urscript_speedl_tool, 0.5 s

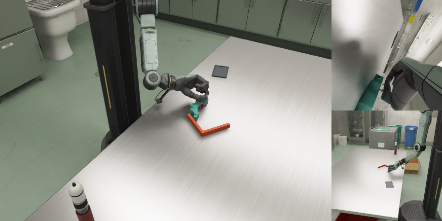R 178 735 1007, 81 30 -51, 54 -2 84, 0, tips 22 48 128, 25 62 131, 8 53 87, -13 49 77. Base. Camera 1542, -1 63 78, 100 1 0

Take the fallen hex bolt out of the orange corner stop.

speedl(in_tool([0.004, -0.001, 0.001, 0.04, 0.01, 0.05]), a=5)
rq_move(255)
set_thumb([0.000, 0.000, 0.000])
set_index([0.000, 0.000, 0.000])
set_middle([0.000, 0.000, 0.000])
set_ring([0.000, 0.000, 0.000])
set_base([0.000, 0.000, 0.000])
